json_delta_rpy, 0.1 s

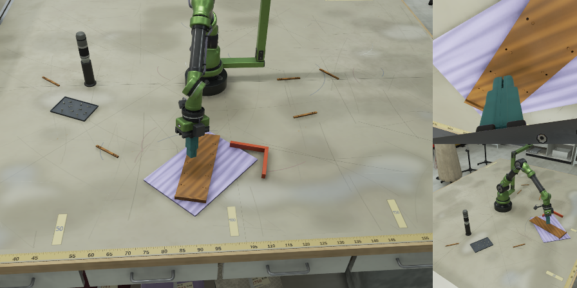R 477 -74 78, 24 -5 -97, -48 86 -17, 0. Camera 1506 -97 1079, -73 7 -68, 8 100 2

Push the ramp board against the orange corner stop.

{"arm": {"position": {"x": -18.7, "y": 12.6, "z": 0.2}, "rotation": {"roll": 1.7, "pitch": 1.5, "yaw": -8.3}, "grip": 0.21}}
